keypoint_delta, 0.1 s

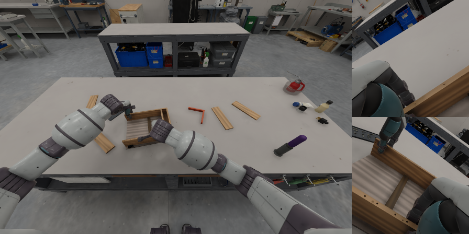R -108 642 385, -1 100 1, -21 -1 98, 5, tips 21 45 153, 29 69 155, 5 70 154. L -332 643 555, -1 100 1, 20 1 -98, 5, tips 22 -44 153, 31 -69 155, 6 -69 154. Base. Head 0 50. Camera 703, 0 77 64, 100 0 0

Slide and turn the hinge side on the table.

R471499472497500504504500496t503516494i500487495m500496498 L496500501499500504506500496t502484495i499512495m500504498 B500500500
